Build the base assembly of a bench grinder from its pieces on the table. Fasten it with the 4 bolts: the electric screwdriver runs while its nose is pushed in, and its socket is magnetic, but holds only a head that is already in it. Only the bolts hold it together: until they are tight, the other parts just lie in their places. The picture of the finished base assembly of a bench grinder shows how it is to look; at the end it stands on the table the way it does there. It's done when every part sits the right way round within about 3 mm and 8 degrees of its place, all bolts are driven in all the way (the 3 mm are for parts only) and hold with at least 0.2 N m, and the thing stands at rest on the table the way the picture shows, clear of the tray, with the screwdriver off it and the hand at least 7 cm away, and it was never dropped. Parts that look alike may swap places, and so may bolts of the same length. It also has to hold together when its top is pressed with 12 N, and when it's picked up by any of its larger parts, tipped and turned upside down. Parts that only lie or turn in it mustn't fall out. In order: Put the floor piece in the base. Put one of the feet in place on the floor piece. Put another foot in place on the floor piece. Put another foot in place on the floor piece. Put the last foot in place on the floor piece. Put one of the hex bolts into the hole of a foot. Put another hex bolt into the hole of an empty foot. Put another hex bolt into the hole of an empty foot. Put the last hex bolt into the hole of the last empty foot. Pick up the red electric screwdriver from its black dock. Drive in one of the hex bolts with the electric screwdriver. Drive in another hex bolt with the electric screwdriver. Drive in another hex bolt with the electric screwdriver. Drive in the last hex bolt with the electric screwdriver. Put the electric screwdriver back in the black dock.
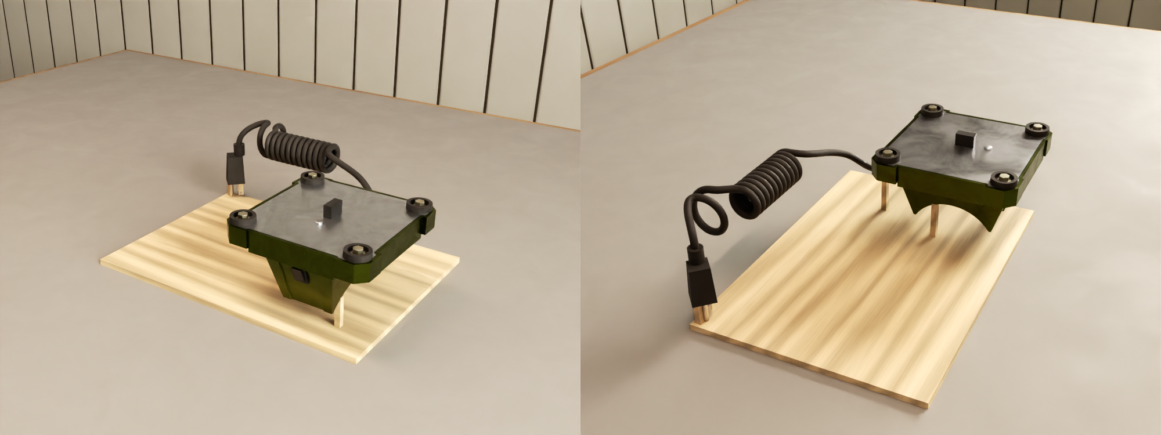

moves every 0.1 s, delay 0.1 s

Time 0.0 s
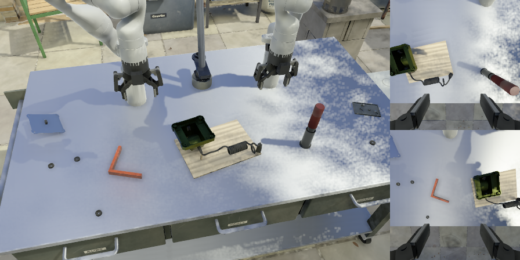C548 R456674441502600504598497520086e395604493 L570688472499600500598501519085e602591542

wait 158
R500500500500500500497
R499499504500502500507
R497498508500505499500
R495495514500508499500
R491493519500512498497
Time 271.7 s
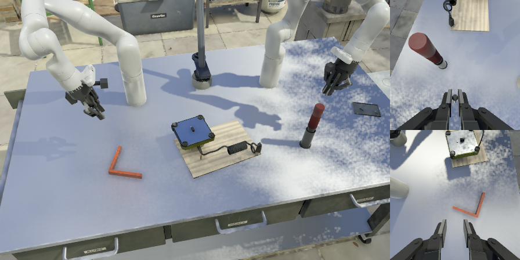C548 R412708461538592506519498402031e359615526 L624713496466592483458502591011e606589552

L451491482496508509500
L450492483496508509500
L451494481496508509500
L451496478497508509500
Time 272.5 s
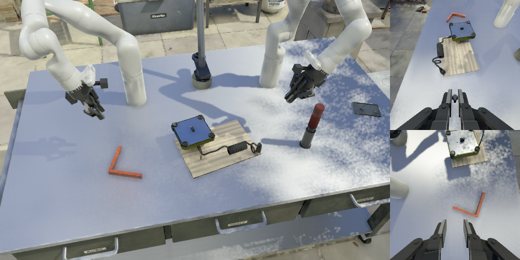C548 R412708461538593506519498402031e359615526 L582708480440579486480502598011e605591543

L450502483498508510500
L451505484498508510500
L451509484498507510500
L451512482499507510500
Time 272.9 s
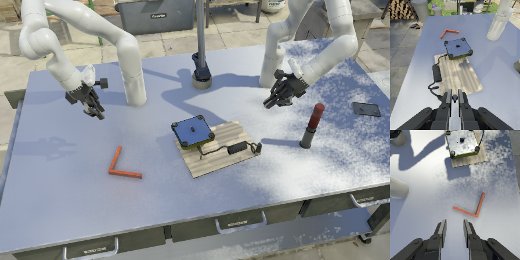C548 R412708461538593506519498402031e359615526 L560710473429570493492502600011e606596531

L453515481499507510500
L455517482499507509500
L458521484499506509500e499526457
L463523487499506508500
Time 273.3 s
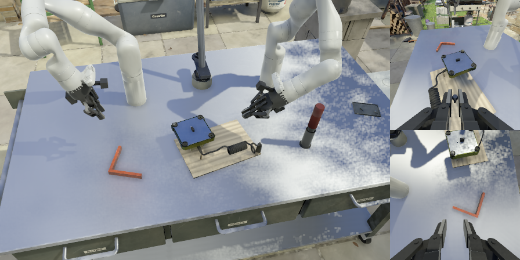C548 R412708461538593506519498402031e359615526 L541716466420559500502502600011e607606513

L470524490500504506500
L479520492500502504500
L487515496500501502500
L494510497
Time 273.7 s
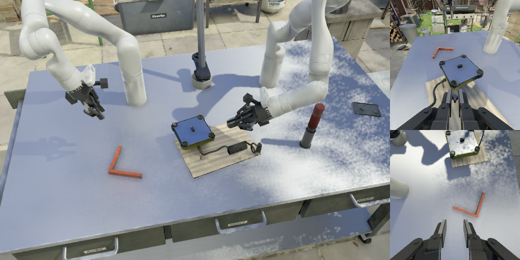C548 R412708461538593506519498402031e359615526 L530724463416554505507502600011e607615502

hold
hold
hold
hold
hold
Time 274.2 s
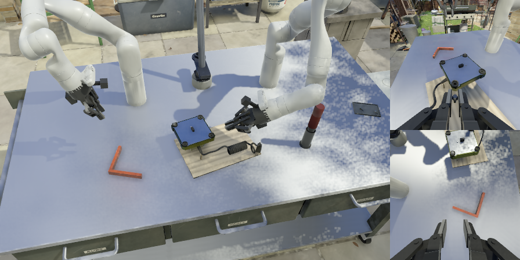C548 R412708461538592506519498402031e359615526 L530725463416554504507502600011e606615501

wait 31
L497501500
L493502500
L486504501
L480506501
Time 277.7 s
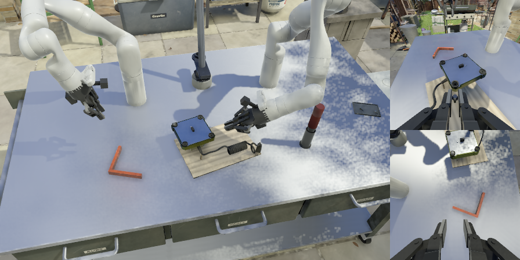C548 R412708461538592506519498402031e359615526 L528726463416554504507502600011e605616500

L475508502
L476510502499500500500
L481511501
L487510499
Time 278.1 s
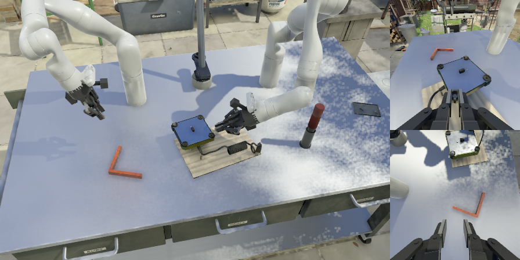C548 R412708461538593506519498402031e359615526 L518730464416554504507503600011e601618497

L492508500
L497505500
L500503500
hold
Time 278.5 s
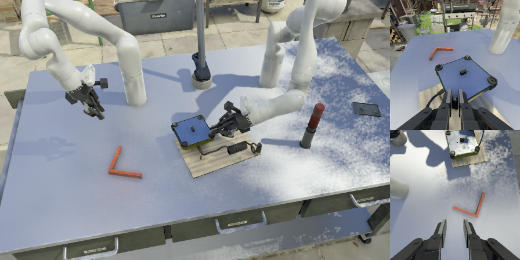C548 R412708461538593506519498402031e359615526 L515733464416554504507503600011e601620495

hold
hold
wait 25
L500501500
L499501500
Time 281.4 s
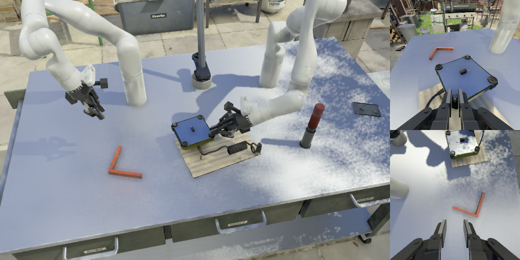C548 R412708461538592506519498402031e359615526 L516733464416554504507503600011e601620495

L499502500
L499503500
L500503500
L500502500
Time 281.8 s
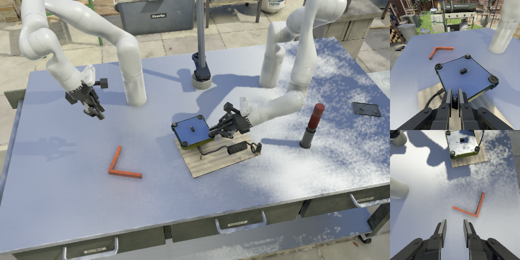C548 R412708461538592506519498402031e359615526 L515734464416554504507503600011e601621495

hold
L499502500
L499501500
L499501501
L498501501
hold
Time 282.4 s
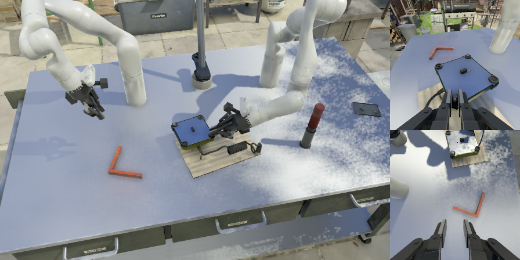C548 R412708461538592506519498402031e359615526 L515734464416554504507503600011e601621495

L498500501
hold
hold
L500500500
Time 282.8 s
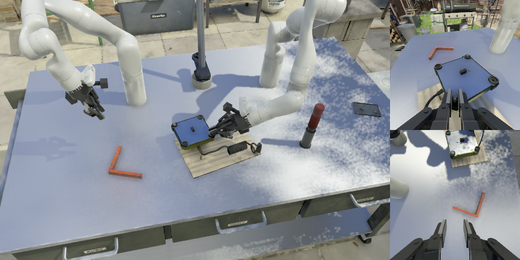C548 R412708461538592506519498402031e359615526 L515734464416554504507503600011e601621495

hold
L501501500
hold
L501502500
hold
L500501500
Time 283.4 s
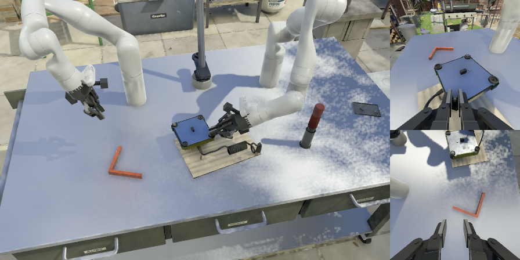C548 R412708461538592506519498402031e359615526 L515734464416554504507503600011e601621494

hold
L499500500
hold
L500501500
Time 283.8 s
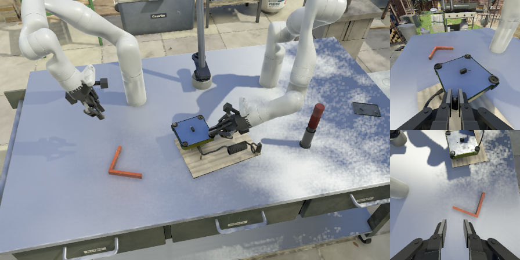C548 R412708461538592506519498402031e359615526 L515735464416554504507503600011e601621494

L501501500
hold
L501501500
hold
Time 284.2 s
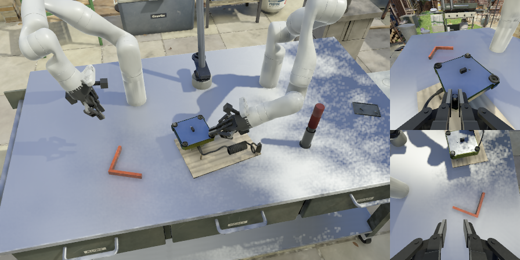C548 R412708461538592506519498402031e359615526 L515735464416554504507503600011e601622494

hold
hold
hold
Le556518496
hold
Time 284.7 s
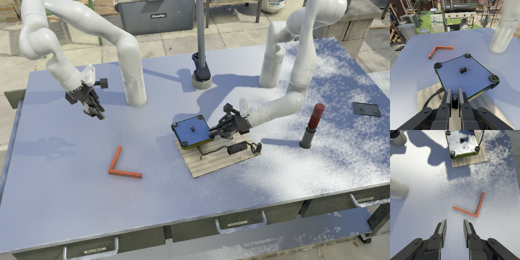C548 R412708461538592506519498402031e359615526 L515735464416554505507502600011e605623494

hold
hold
hold
hold
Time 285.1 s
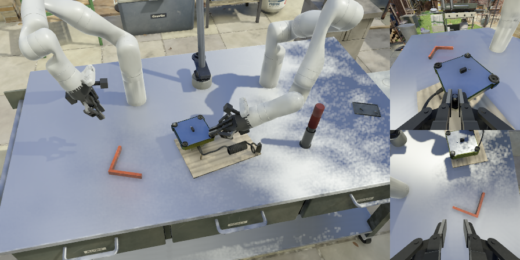C548 R412708461538592506519498402031e359616526 L515735464416554504507503600011e615626493

hold
hold
hold
hold
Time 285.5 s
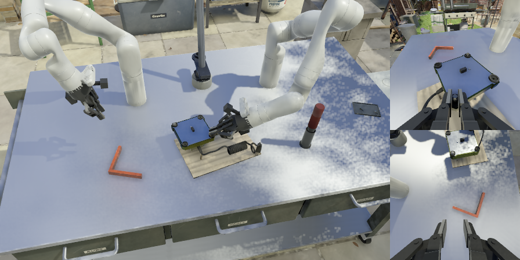C548 R412708461538592506519498402031e359615526 L515735464416554504507503600011e615626493

hold
hold
hold
hold
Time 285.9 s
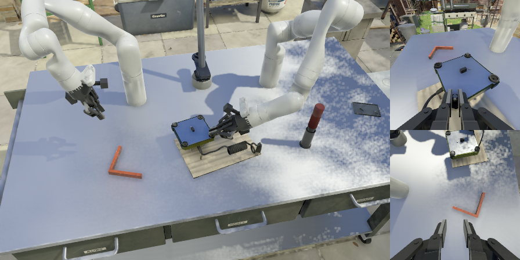C548 R412708461538592506519498402031e359615526 L515735464416554504507503600011e615626493

hold
hold
hold
hold
